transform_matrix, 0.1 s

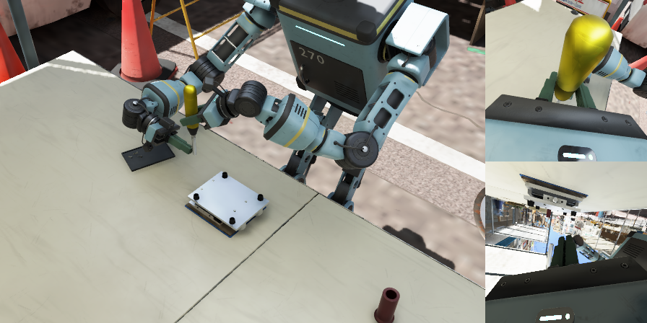R 545 -170 107, -15 96 -23, -88 -24 -41, 2. L 569 -129 260, 30 -81 -51, -94 -35 0, 35. Base. Camera 1339 746 1136, -56 -49 -67, -66 75 0
right matrix: 0.453 -0.878 -0.151 0.545 -0.142 -0.239 0.961 -0.170 -0.880 -0.414 -0.233 0.107; gripper: 0.002
left matrix: 0.174 -0.938 0.300 0.569 -0.481 -0.347 -0.805 -0.129 0.859 -0.004 -0.512 0.260; gripper: 0.035
base: 0.000 0.000 0.000

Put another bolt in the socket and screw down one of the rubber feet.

right matrix: 0.141 -0.980 -0.139 0.547 -0.093 -0.153 0.984 -0.159 -0.986 -0.126 -0.112 0.113; gripper: 0.000
left matrix: 0.173 -0.938 0.300 0.553 -0.479 -0.347 -0.806 -0.150 0.860 -0.004 -0.510 0.279; gripper: 0.025
